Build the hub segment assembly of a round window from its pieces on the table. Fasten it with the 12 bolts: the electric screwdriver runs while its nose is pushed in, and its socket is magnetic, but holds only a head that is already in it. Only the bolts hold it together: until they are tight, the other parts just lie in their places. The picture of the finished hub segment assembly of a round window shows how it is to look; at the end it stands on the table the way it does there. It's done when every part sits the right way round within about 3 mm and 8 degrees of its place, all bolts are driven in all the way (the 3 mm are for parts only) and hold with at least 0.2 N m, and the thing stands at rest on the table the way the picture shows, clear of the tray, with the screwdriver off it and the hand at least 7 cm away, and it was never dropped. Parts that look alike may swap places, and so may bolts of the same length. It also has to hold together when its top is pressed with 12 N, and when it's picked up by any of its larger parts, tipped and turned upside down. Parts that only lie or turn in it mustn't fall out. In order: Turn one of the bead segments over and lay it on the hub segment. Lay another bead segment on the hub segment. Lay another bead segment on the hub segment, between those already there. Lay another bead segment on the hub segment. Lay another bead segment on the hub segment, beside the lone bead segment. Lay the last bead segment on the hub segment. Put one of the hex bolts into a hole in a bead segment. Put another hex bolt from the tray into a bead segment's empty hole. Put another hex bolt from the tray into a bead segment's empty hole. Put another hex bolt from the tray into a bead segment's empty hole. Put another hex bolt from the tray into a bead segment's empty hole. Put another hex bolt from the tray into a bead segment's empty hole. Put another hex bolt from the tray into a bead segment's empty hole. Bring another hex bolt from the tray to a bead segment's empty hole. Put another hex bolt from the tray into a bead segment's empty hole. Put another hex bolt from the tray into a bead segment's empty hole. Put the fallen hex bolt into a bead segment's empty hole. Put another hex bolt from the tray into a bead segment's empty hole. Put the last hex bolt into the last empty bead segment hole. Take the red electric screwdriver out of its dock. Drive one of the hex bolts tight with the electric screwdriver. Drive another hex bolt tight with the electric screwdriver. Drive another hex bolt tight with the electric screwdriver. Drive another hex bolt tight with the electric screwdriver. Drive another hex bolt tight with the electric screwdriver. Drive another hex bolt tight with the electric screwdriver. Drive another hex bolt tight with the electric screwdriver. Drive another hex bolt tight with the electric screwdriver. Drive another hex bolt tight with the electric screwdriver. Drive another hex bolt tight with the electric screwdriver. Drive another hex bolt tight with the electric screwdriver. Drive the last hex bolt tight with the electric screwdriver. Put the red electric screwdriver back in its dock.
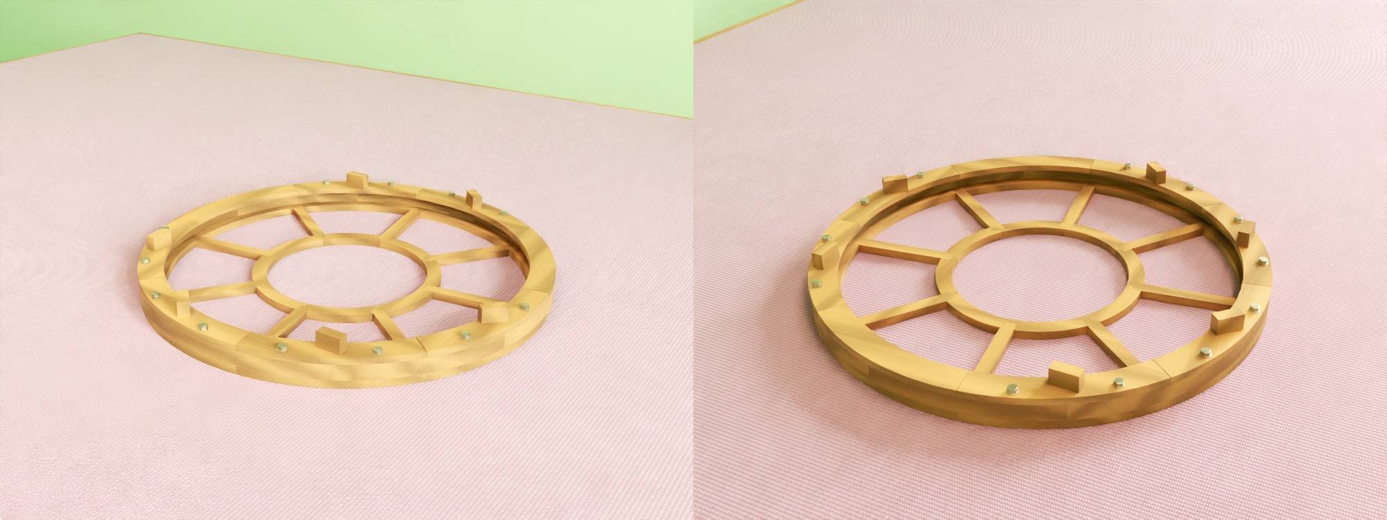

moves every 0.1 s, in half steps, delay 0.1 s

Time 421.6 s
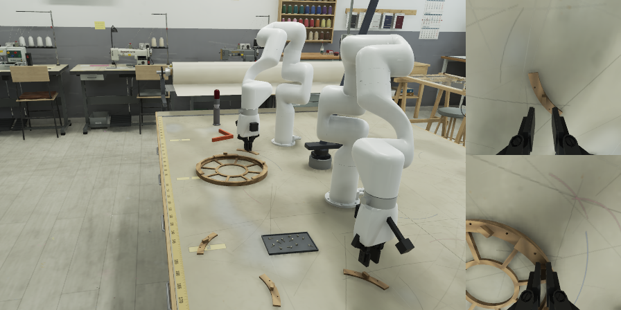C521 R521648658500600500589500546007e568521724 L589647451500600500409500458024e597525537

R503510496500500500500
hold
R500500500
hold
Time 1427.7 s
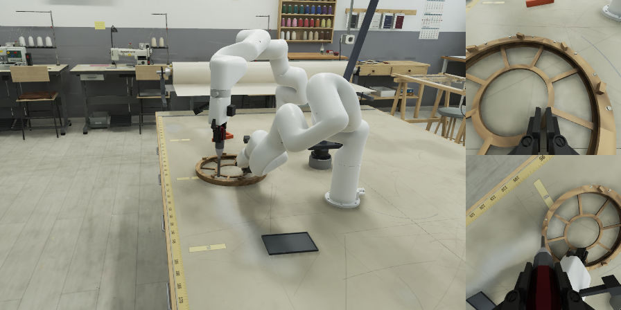C521 R489613590498600501538500592032e542540682 L516656618486570570598500520007e563557512

R500510500
R500510500
R500512502
R502514502
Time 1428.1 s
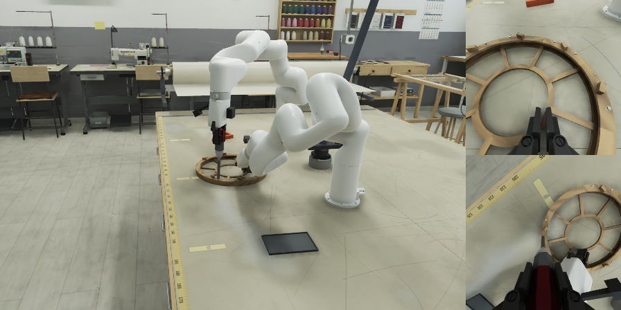C521 R489615590499600502538499592032e541540682 L516656618486570570598500520007e563557512

R501512504
R501512504
R501514504
hold
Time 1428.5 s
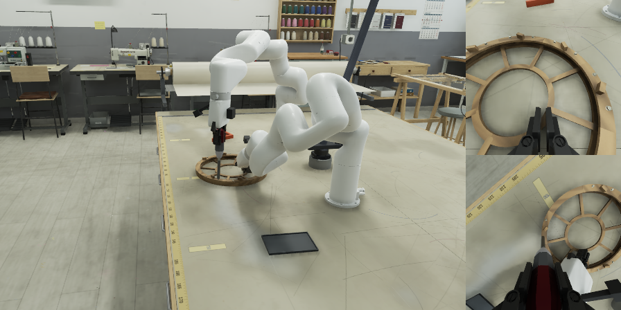C521 R489616590499600501538500592032e542540682 L516656618486570570598500520007e563557512

R504514503
hold
hold
R501514504
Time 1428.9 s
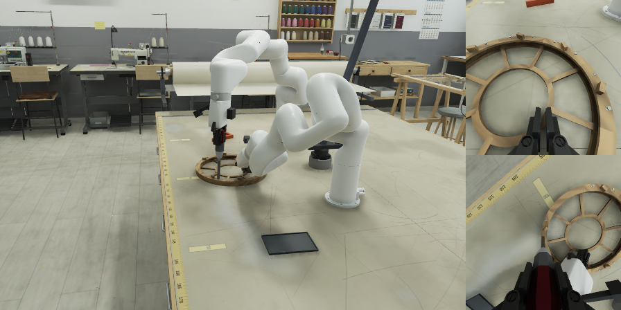C521 R489616590498600501538500592032e542539682 L516656618486570570598500520007e563557512

hold
hold
R504516503
hold
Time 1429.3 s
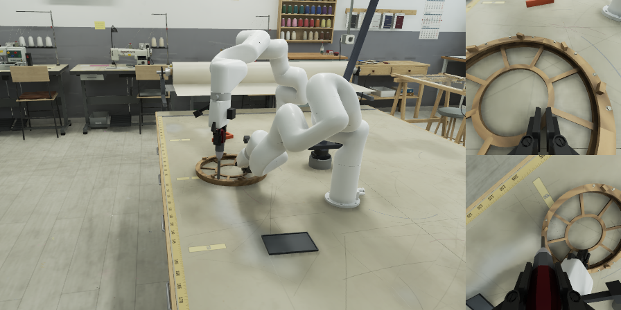C521 R489616591498600501538500592032e542539683 L516656618486570570598500520007e563557512

hold
hold
R501514504
hold
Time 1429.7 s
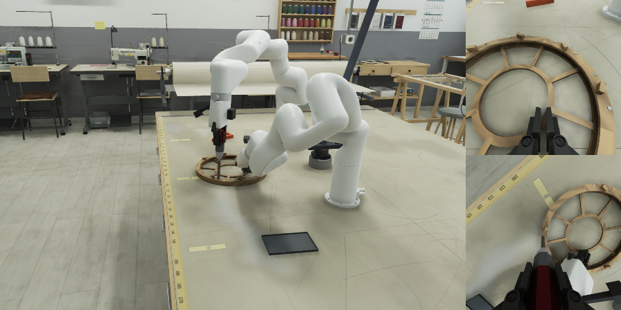C521 R489616591498600501538500592032e542539683 L516656618486570570598500520007e563557512

R503516504
hold
hold
hold
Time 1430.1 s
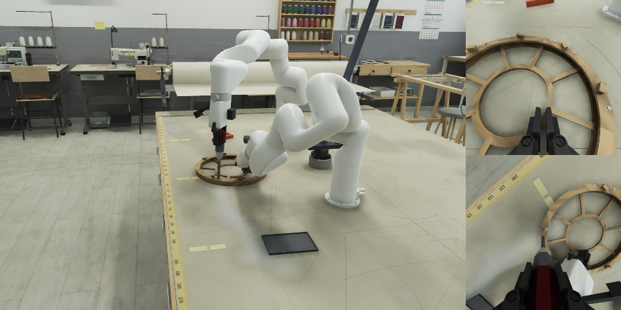C521 R489617591498600500538501592032e542539683 L516656618486570570598500520007e563557512

hold
hold
R503516504
hold
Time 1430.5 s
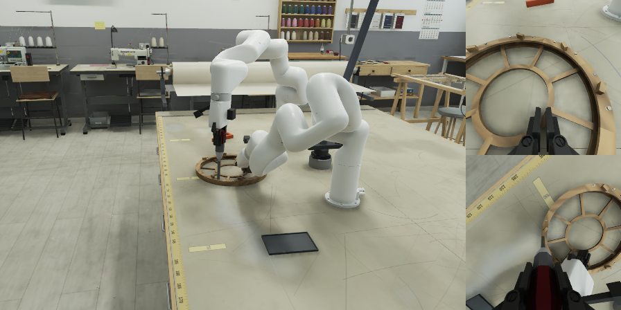C521 R489617591498600500538500592032e542539683 L516656618486570570598500520007e563557512

hold
R502516502
hold
hold
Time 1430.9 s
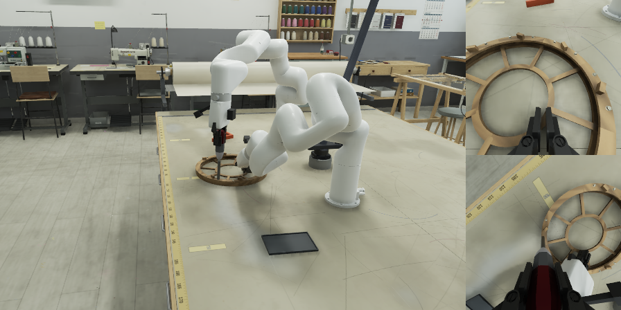C521 R489617591498600500538500592032e542539683 L516656618486570570598500520007e563557512

R503516504
hold
hold
hold
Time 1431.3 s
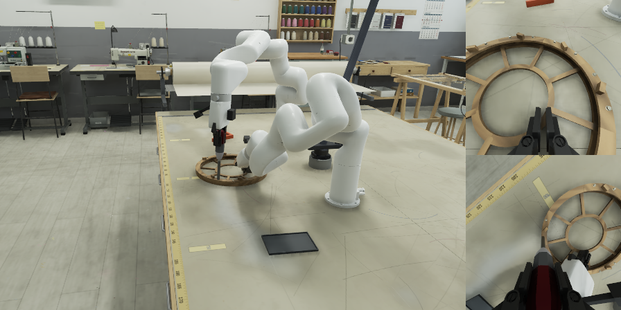C521 R489617591498600500538500592032e542539683 L516656618486570570598500520007e563557512

hold
hold
R503516504
hold
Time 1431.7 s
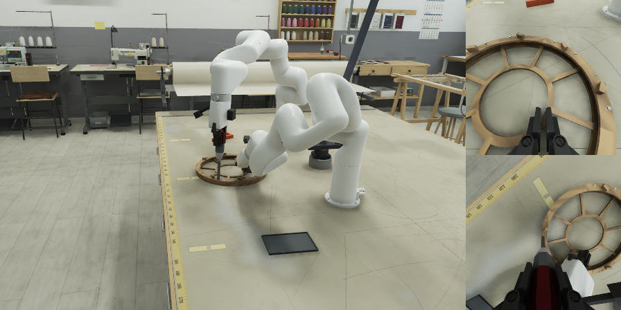C521 R489617591498600500538500592032e542539683 L516656618486570570598500520007e563557512

R503518504
hold
hold
hold
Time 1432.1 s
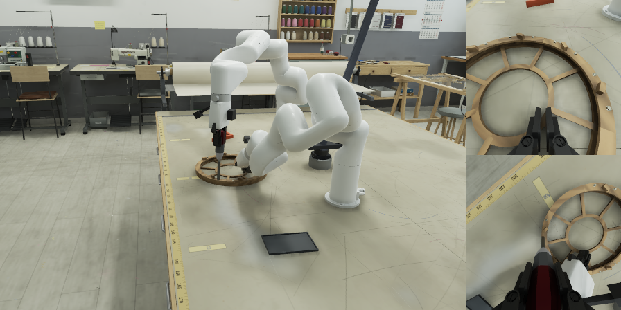C521 R489617591498600500538501592032e542539683 L516656618486570570598500520007e563557512

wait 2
Re505502493
hold
R504516503
hold
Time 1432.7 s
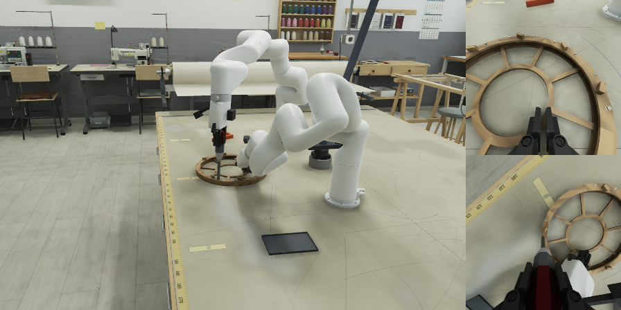C521 R489617591498600500538500592032e543539682 L516656618486570570598500520007e563557512

hold
hold
hold
hold
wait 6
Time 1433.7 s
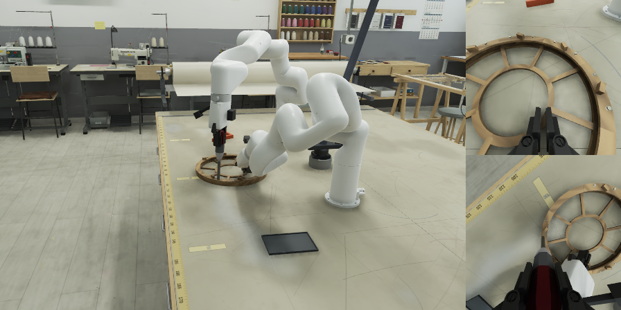C521 R489617591498600501538500592032e543539682 L516656618486570570598500520007e563557512

hold
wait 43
R501512504
R502508502
R500500500
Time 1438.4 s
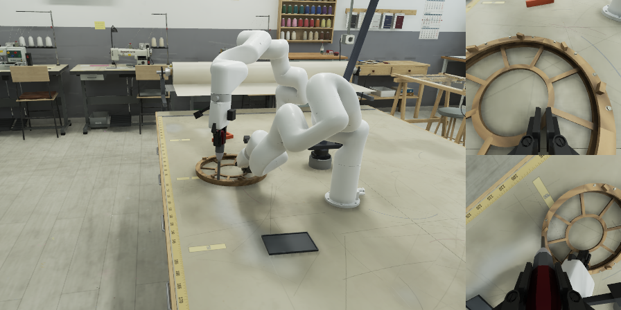C521 R489617591498600501538500592032e543539682 L516656618486570570598500520007e563557512

R500492500
R498478502
R493458509
R478436531502504500500
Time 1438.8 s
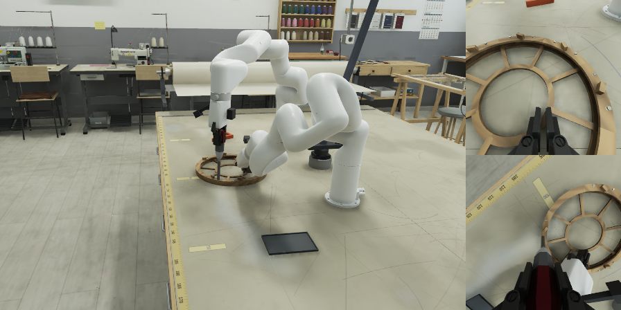C521 R489616591498600501538500592032e543539682 L516656618486570570598500520007e563557512

R462438557500510500500
R451454576500516498500
R448462584500520498500
R452466584500520500500
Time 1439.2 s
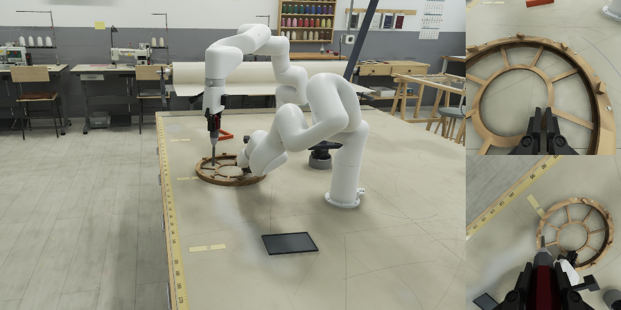C521 R482604601498600501544499590032e543535688 L516656618486570570598500520007e563557512

R456470587500520500500
R455474593500520500500
R457476595500520500500
R459478591500520500500
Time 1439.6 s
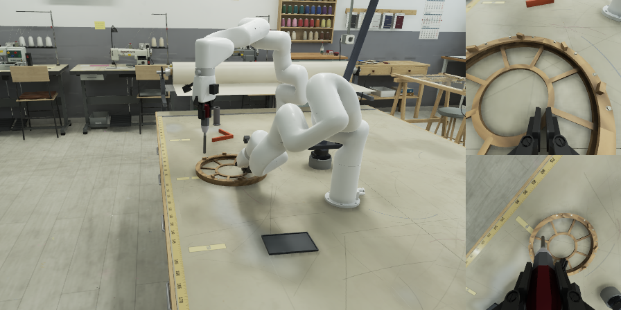C521 R472598620499600501557500582032e546530697 L516656618486570570598500520007e563557512

R464482588500518498500
R465482592500518500500
R469486597500518500500
R473486599500520500500
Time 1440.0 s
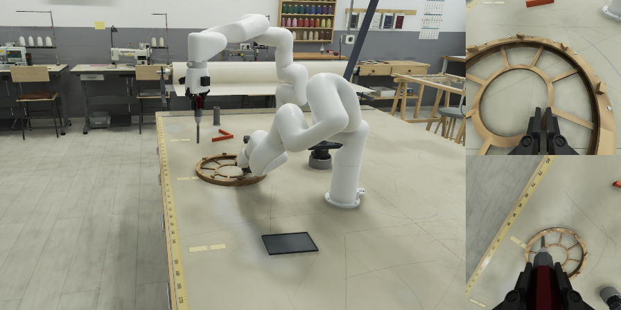C521 R464594640499600501568500573032e548526705 L516656618486570570598500520007e563557512

R474488601502520498500
R476486600500518500500
R481486598500518500500
R480486600500520500500
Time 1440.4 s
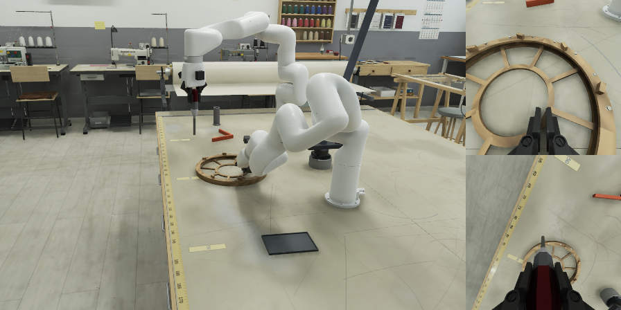C521 R458592661499600501578499563032e552524712 L516656618486570570598500520007e563557512

R483488597500518498500
R487490599500518500500
R490490604500520500500
R492490604500520500500
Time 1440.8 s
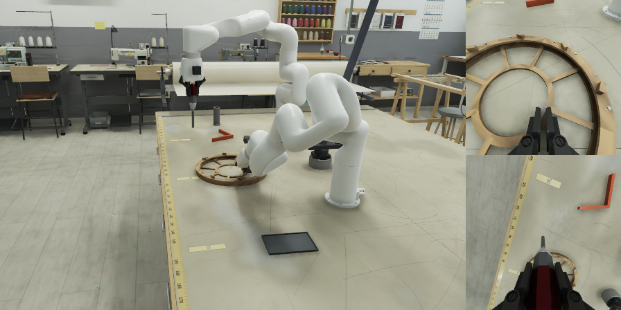C521 R455590682500600501586499552032e555523717 L516656618486570570598500520007e563557512

R495494596500518500500
R495492598502518500500
R496492604502518500500
R500490607500520500500
